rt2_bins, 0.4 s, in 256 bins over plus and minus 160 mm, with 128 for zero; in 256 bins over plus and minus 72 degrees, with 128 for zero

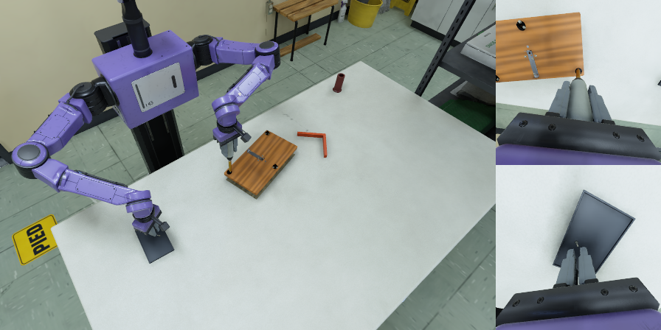R 493 -297 36, -1 -1 -100, 48 -87 0, 10. L 469 74 197, 1 0 -100, -2 -100 0, 32. Base. Camera 1097 -345 1088, -47 38 -79, 63 78 0

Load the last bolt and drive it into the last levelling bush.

0 130 127 116 128 128 135 228 129 127 124 128 128 128 255 128 128 128
